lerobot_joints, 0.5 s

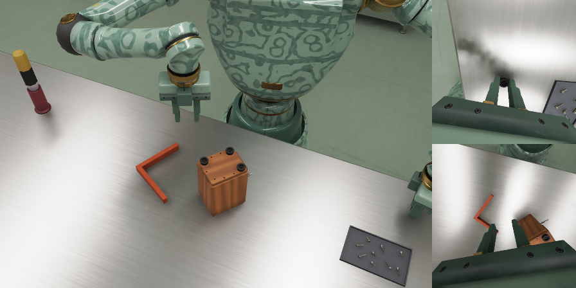R joints 84 50 -67 130 137 -132 -64, 394 -196 189, 1 0 -100, -17 99 0, 34. L joints 54 64 -59 101 99 -98 -52, 462 381 14, 0 0 -100, 91 -42 0, 19. Torso joints 260. Base. Camera 1066 -32 933, -62 -9 -78, -14 99 0
{"right_j1.pos": 84.3, "right_j2.pos": 49.9, "right_j3.pos": -67.0, "right_j4.pos": 130.0, "right_j5.pos": 136.7, "right_j6.pos": -132.2, "right_j7.pos": -63.8, "right_grip.pos": 31, "left_j1.pos": 54.1, "left_j2.pos": 64.3, "left_j3.pos": -58.7, "left_j4.pos": 101.1, "left_j5.pos": 99.1, "left_j6.pos": -98.0, "left_j7.pos": -51.8, "left_grip.pos": 17, "t1.pos": 260.1, "forward.pos": 0.0, "left.pos": 0.0, "turn_left.pos": 0.0}

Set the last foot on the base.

{"right_j1.pos": 87.5, "right_j2.pos": 58.0, "right_j3.pos": -66.1, "right_j4.pos": 132.9, "right_j5.pos": 139.9, "right_j6.pos": -129.8, "right_j7.pos": -58.7, "right_grip.pos": 31, "left_j1.pos": 59.8, "left_j2.pos": 64.3, "left_j3.pos": -59.1, "left_j4.pos": 105.8, "left_j5.pos": 105.5, "left_j6.pos": -105.9, "left_j7.pos": -44.0, "left_grip.pos": 0, "t1.pos": 260.1, "forward.pos": 0.0, "left.pos": -0.2, "turn_left.pos": 0.0}
